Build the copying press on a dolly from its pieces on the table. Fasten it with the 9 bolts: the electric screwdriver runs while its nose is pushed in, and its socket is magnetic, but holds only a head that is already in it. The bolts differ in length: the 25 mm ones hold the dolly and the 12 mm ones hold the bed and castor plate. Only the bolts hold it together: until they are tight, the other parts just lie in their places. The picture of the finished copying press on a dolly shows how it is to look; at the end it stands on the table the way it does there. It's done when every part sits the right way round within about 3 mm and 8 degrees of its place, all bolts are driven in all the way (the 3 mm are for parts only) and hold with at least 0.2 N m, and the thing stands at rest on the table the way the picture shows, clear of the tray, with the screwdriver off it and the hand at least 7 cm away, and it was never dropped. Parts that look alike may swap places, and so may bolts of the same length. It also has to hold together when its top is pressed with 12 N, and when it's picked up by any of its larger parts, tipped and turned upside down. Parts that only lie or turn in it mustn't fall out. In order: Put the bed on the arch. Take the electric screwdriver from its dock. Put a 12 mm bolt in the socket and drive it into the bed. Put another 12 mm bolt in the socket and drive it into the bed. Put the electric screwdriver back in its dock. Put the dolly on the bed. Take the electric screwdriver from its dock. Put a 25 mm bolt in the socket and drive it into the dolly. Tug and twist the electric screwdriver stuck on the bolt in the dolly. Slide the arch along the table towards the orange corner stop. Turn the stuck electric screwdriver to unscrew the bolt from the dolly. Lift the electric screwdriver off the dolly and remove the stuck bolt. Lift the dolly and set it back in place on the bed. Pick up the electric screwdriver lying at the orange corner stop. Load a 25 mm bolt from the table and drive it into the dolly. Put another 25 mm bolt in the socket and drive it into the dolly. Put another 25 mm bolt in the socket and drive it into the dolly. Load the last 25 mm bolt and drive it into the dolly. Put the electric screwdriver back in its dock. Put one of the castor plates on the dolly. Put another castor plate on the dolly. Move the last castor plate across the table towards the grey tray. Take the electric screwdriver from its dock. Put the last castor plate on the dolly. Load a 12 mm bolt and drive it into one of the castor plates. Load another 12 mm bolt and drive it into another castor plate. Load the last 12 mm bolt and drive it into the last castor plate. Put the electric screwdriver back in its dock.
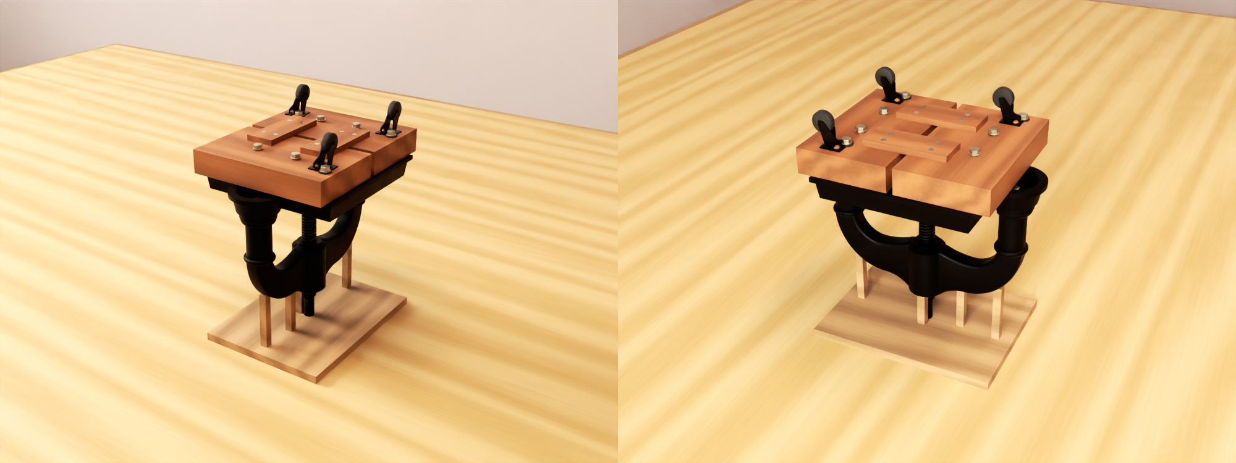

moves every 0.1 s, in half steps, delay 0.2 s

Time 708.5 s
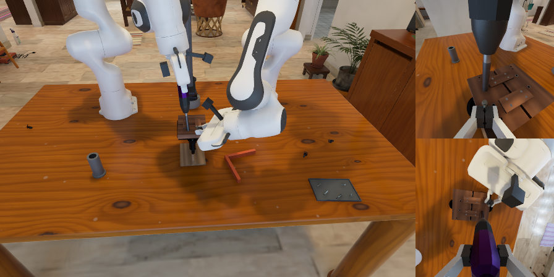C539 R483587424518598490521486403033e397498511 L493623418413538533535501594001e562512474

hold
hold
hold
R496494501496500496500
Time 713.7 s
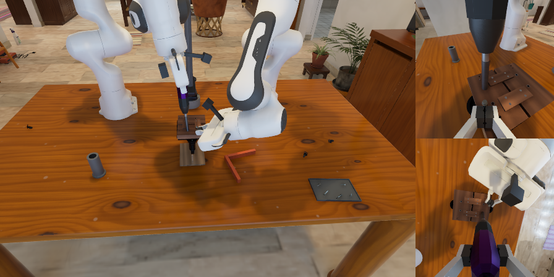C539 R482587423521598493521488403033e397498511 L493623418413538532535501594001e562512474

hold
hold
hold
hold
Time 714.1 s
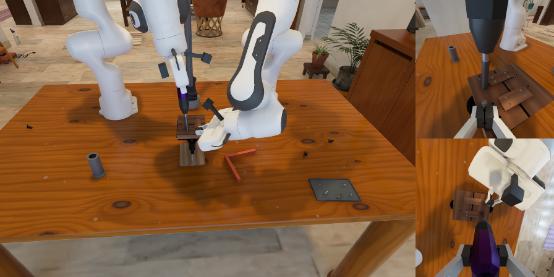C539 R482587423520598493521488403033e397498511 L493623418413538532535501594001e562512474

hold
hold
hold
hold
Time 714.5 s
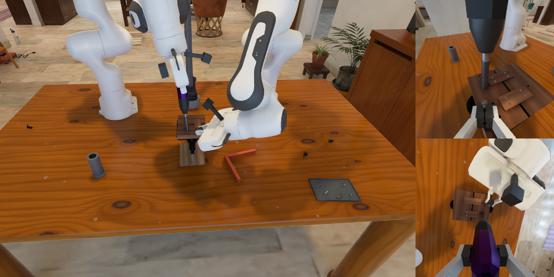C539 R482587423520598493521488403033e397498511 L493623418413538532535501594001e562512474

hold
hold
hold
R497494500
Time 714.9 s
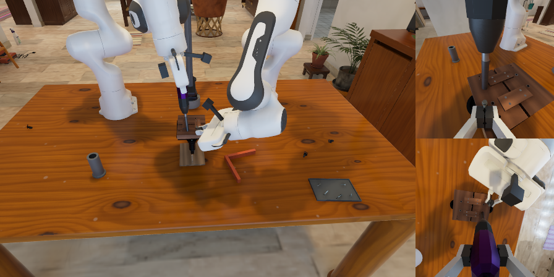C539 R482587423521598493521488403033e397498511 L493623418413538532535501594001e562512474

R499494499497500500500
R500494497499500501500
R501492496500500503500
R501492496501500501500
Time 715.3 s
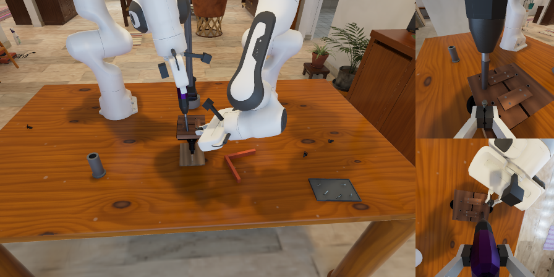C539 R482587423520598493521489403033e397498510 L493623418413538532535501594001e562512474

R501492496503500503500
R503492494
R503492494501500504500
R501490496 L499514504
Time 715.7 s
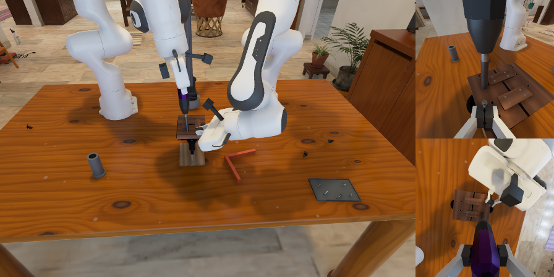C539 R483587422519598496521492403033e398498508 L494623418414539532535501594001e562512474

hold
hold
hold
hold
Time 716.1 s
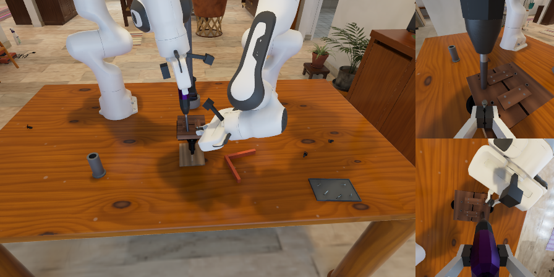C539 R483587422518598496521493403033e399498507 L494623418413539532535501594001e562512474

hold
hold
hold
hold
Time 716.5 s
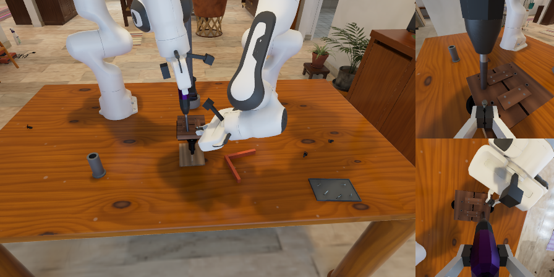C539 R483587422517598497522493403033e399498507 L494623418413539532535501594001e562512474

hold
hold
hold
hold
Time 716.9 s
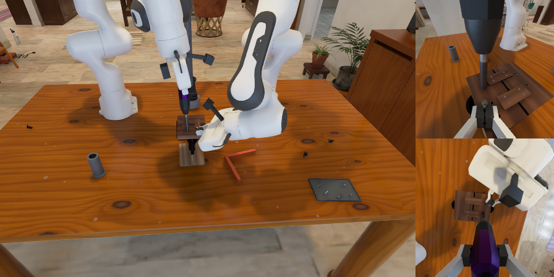C539 R483587422517598497522493403032e399498507 L494623418414539532535501594001e562512474

hold
hold
hold
hold
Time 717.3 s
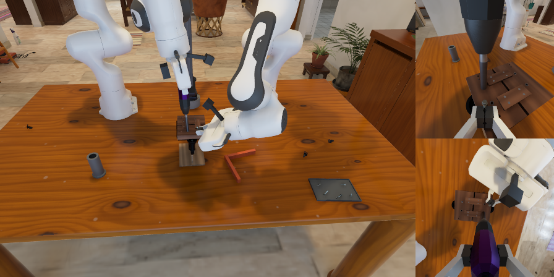C539 R483587422517598497522493403032e399498507 L494623418413539532535501594001e562512474

hold
R499492499497500500500
hold
hold
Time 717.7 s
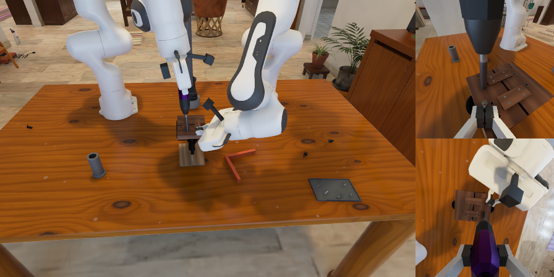C539 R483587422517598497522494403032e399498507 L494623418413538532535501594001e562512474

hold
hold
hold
hold
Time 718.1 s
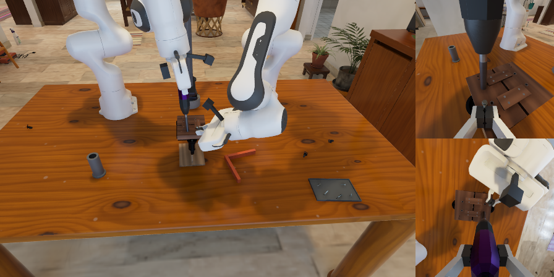C539 R483587422517598498522494403032e399498507 L494623418413538532535501594001e562512474

R501492499
hold
hold
hold
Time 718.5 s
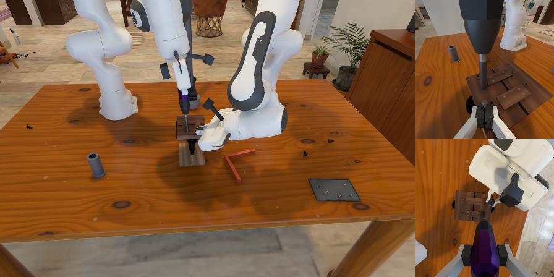C539 R483587422517599498522494403032e399498507 L494623418413539532535501594001e562512474

hold
hold
R503492497499500501500
R504492496500500503500
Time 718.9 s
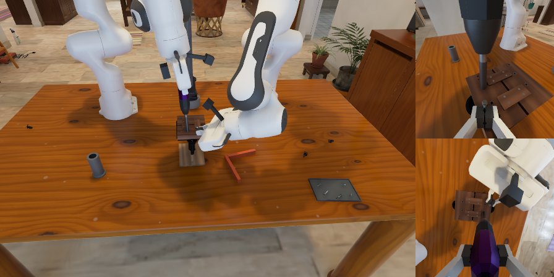C539 R483587422517598498522494403032e399498507 L494623418414539532535501594001e562512474

R504492496
R504492496500500503500
R504492496501500504500
hold
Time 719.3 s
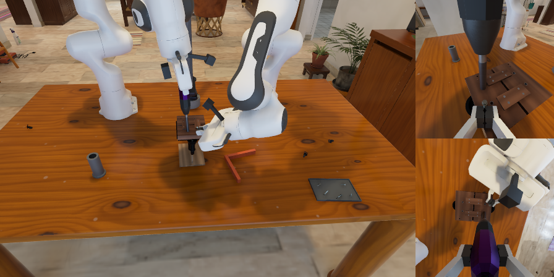C539 R484586421516599499522495402032e400498506 L494623418414539532535501594001e562512474

R501494499
hold
hold
R501494499
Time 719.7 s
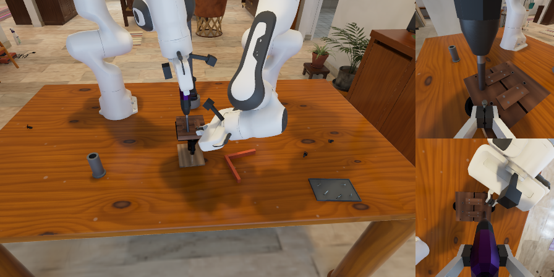C539 R485586421514599500522497402032e400498504 L494623417413539532535501594001e562512474

hold
hold
hold
hold
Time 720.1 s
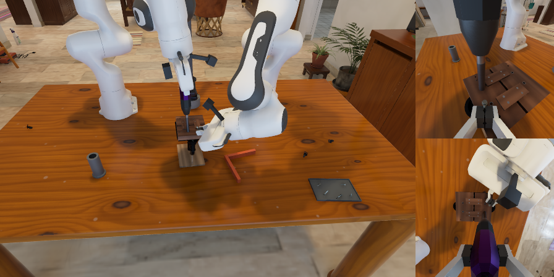C539 R485586421514599500522497402032e400498504 L494623417413539532535501594001e562512474

hold
hold
hold
hold
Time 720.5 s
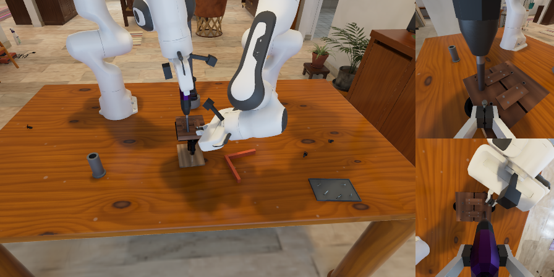C539 R485586421514599500522497402032e400498504 L494623418413539532535501594001e562512474

hold
hold
hold
hold
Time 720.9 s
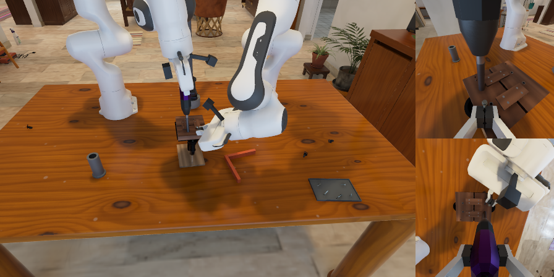C539 R485586421514599500522497402032e400498504 L494623418413539532535501594001e562512474

hold
hold
hold
hold
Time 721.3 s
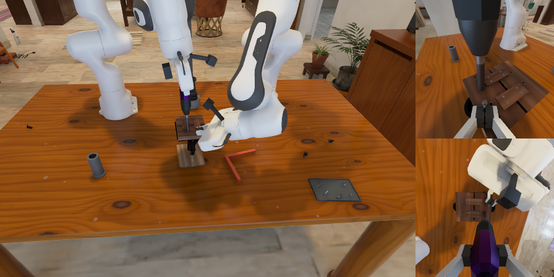C539 R485586421514599500522497402032e400498504 L494623418414539532535501594001e562512474

hold
R501494501500500500500
hold
hold
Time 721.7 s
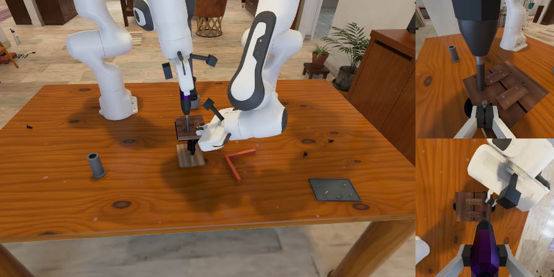C539 R485586421514599500522497402032e400498504 L494623418413539532535501594001e562512474

hold
hold
R500494500500500500500
R501494499501500501500
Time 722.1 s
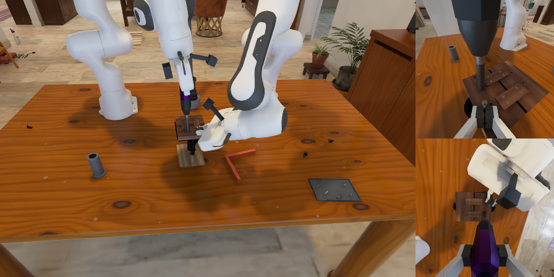C539 R485586421513599500522497402032e401498504 L494623418413538532535501594001e562512474

R503494497503500503500
R504494496503500503500
R504494496504500504500
R506494497
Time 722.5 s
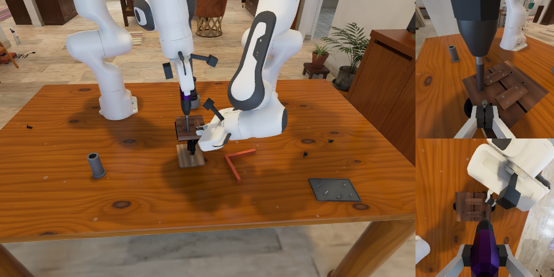C539 R485586420513599500522497402032e401498503 L494623418413539532535501594001e562512474

R506494497504500504500
R506494497506500506500
R504494499
R503494500504500504500
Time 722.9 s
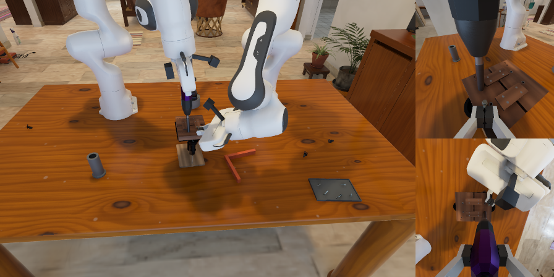C539 R486586419511599501522499402032e402498502 L494623417414539532535501594001e562512475

hold
hold
hold
hold
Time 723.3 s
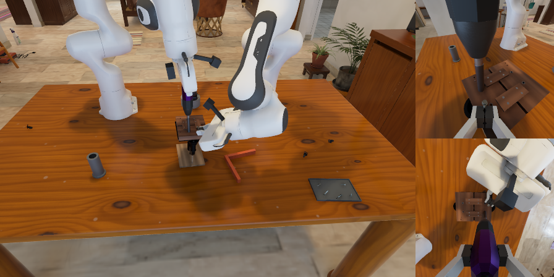C539 R487586419510599502522500402032e402498501 L494623417413539532535501594001e562512475

hold
hold
hold
hold
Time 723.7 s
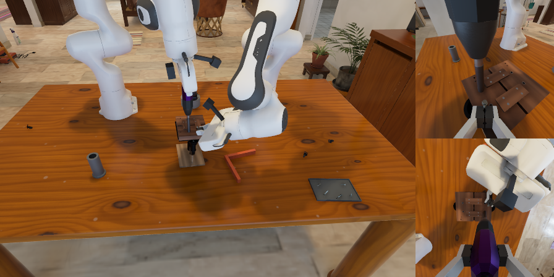C539 R487586419510599502522500402032e402498501 L494623417413539532535501594001e562512474

hold
hold
hold
hold
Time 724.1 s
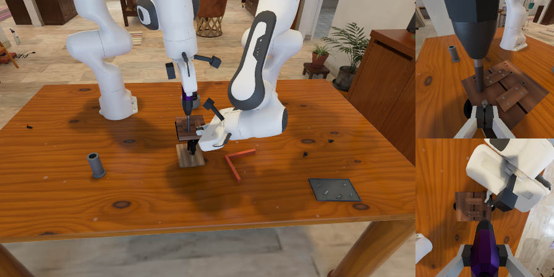C539 R487586419510600502522500402032e402498501 L494623417413539532535501594001e562512474

hold
hold
hold
hold
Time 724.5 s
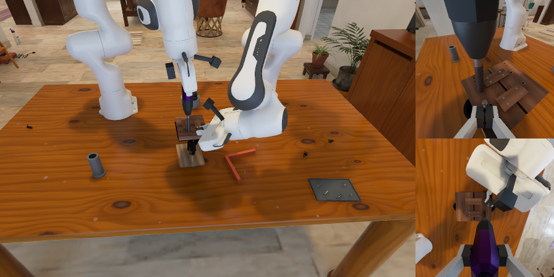C539 R487586419510600502522500402032e402498501 L494623418413539532535501594001e562512474

hold
hold
hold
hold
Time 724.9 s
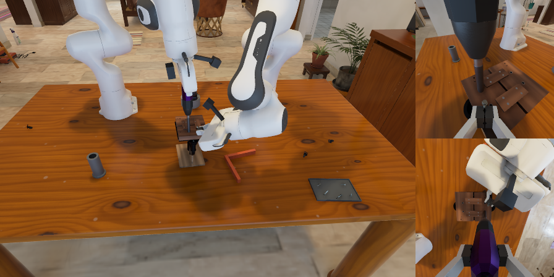C539 R487586419510600502522500402032e402498501 L494623418413539532535501594001e562512474

hold
hold
hold
hold
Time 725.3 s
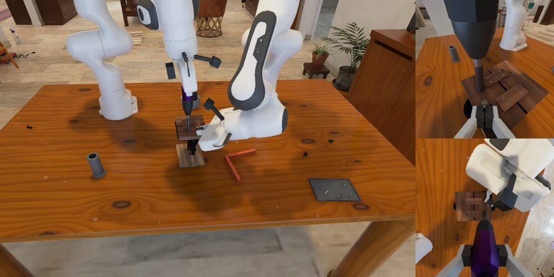C539 R487586419510600502522500402032e402498501 L494623418414539532535501594001e562512474

R500496500504500501500
hold
hold
hold
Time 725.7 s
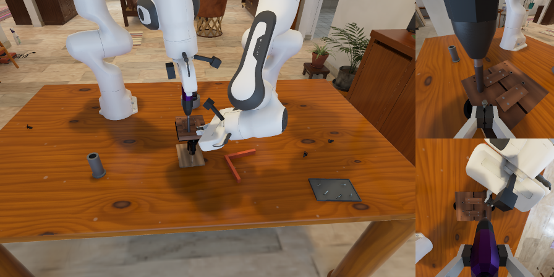C539 R486586419509600502522500402032e402498500 L494623418413539532535501594001e562512474

hold
hold
R501494501
hold
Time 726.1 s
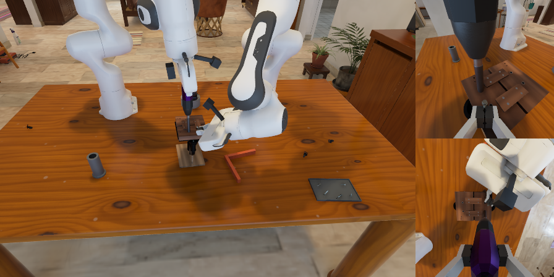C539 R486586419509600502522500402032e402498500 L494623418413539532535501594001e562512474

hold
hold
hold
hold
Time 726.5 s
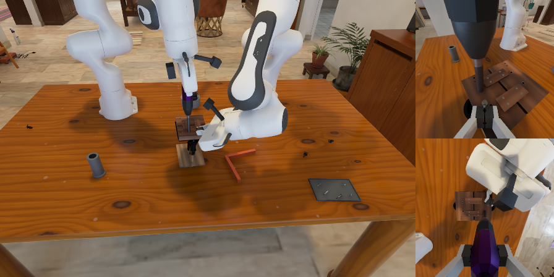C539 R487586419509600502522500402032e402498500 L494623418413539532535501594001e562512474

hold
hold
hold
hold
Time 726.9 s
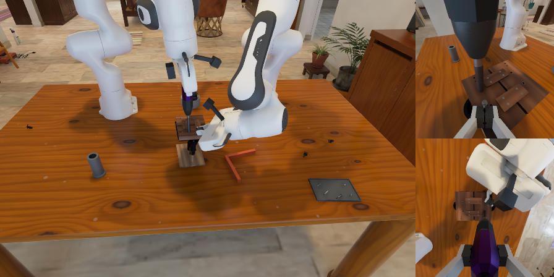C539 R487586419509600502522500402032e402498500 L494623418414539532535501594001e562511475

hold
hold
hold
hold
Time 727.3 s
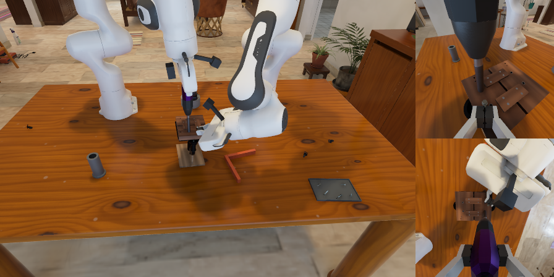C539 R487586419509600502522500402032e402498500 L494623418414539532535501594001e562512474

hold
hold
hold
hold
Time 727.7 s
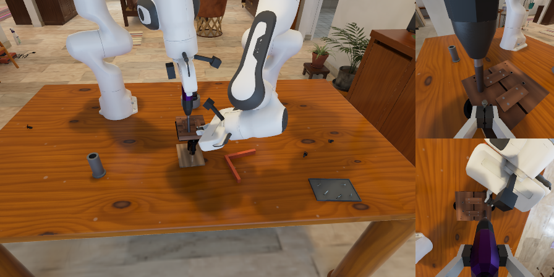C539 R487586419509600502522500402032e402498500 L494623418414539532535501594001e562512474

hold
hold
hold
hold
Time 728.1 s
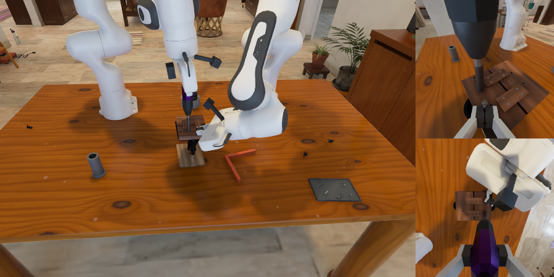C539 R487586419509600502522500402032e402498500 L494623418413539532535501594001e562512474

R500496500
R497496500
R496496501504500499500
R494498500503500497500
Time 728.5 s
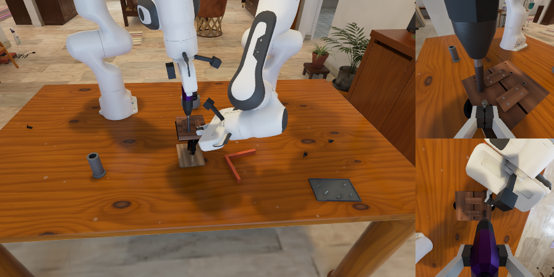C539 R487586419509600502522500402032e403498500 L494623418413539532535501594001e562512474

R494498500503500497500
R494500500503500497500
R493500501501500496500
R490500501
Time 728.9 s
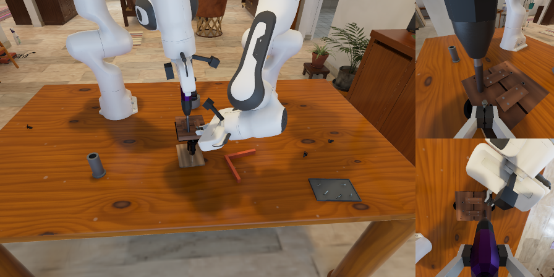C539 R485586419511599502522499402032e402498502 L494623418413538532535501594001e562512474

R492500500501500496500
R490500501
R493500501501500496500
R492500503
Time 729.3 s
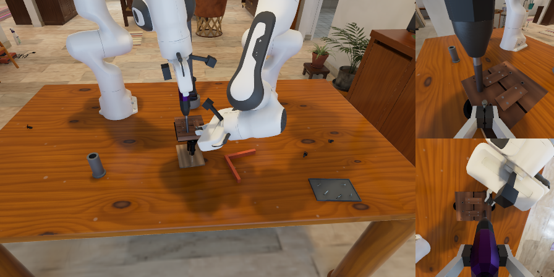C539 R484586419513599501522498402032e401498503 L493623418413538532535501594001e562512474

R496502501501500499500
R497504503
R499506501
R499508501
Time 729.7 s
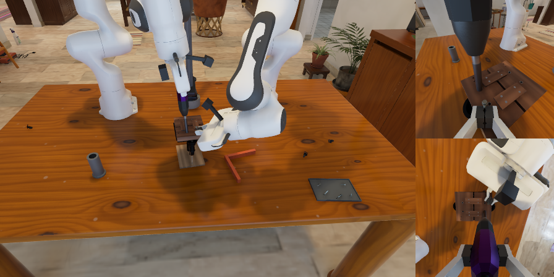C539 R482586419516599501522498402032e400498504 L493623418413538532535501594001e562512474

R499510501
R500512503
hold
R500510503
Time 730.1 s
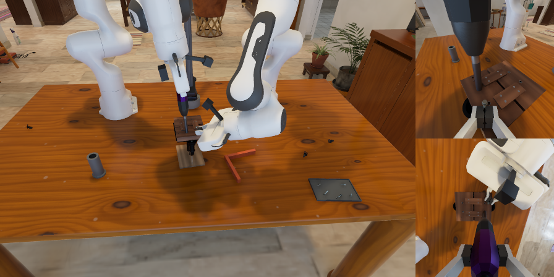C539 R482587419516599501522498402032e400498504 L493623418413538532535501594001e562512474

hold
hold
hold
hold
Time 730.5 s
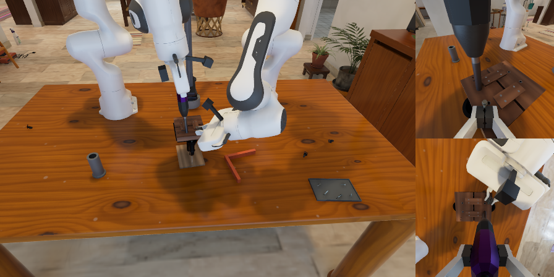C539 R482587419516599501522498402032e400498504 L493623418413538532535501594001e562512474

hold
hold
hold
hold
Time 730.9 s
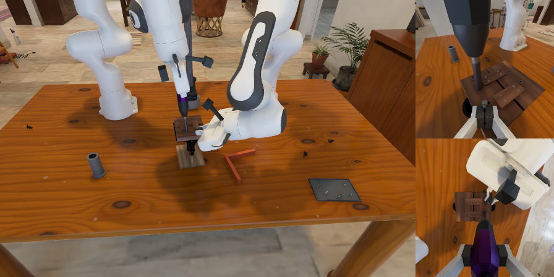C539 R482587419516599501522498402032e400498504 L493623418414538532535501594001e562512474

hold
hold
hold
hold
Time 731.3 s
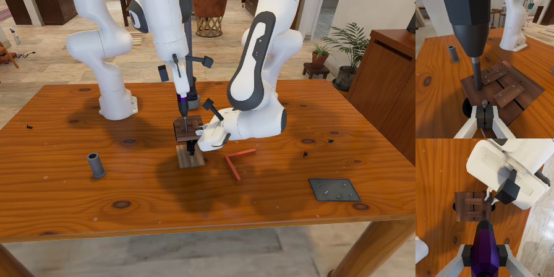C539 R482587419516599501522498402032e400498504 L493623418414538532535501594001e562512474

hold
hold
hold
hold
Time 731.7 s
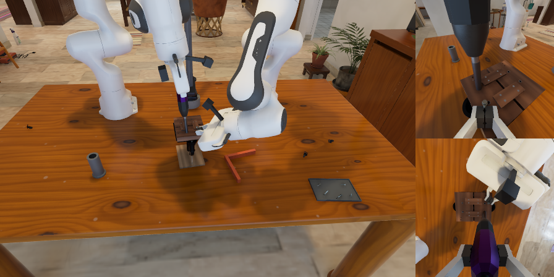C539 R482587419516599501522498402032e400498504 L493623418414538532535501594001e562512474

hold
hold
hold
hold
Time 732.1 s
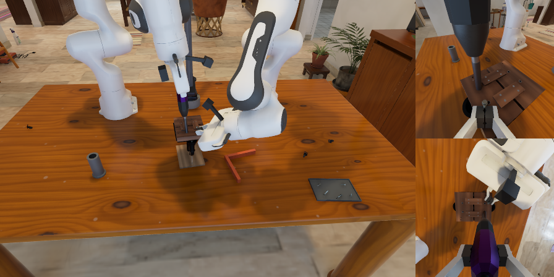C539 R482587419516599501522498402032e400498504 L493623418414538532535501594001e562512474

hold
hold
hold
hold
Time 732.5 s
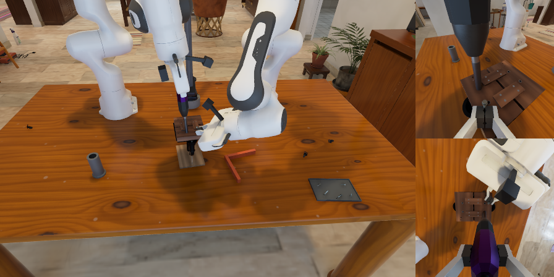C539 R482587419516599501522498402032e400498504 L493623418414538532535501594001e562512474

hold
hold
hold
hold
